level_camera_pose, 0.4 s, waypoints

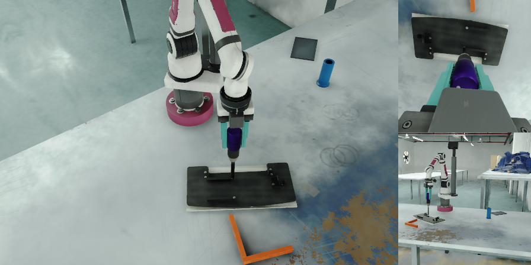R 50 662 530, 0 100 -3, -100 -1 -3, 37. Camera 857, -5 76 65, 100 6 0
R512666382500600497400499497037

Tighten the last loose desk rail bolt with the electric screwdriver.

R512666383501600497400501498000
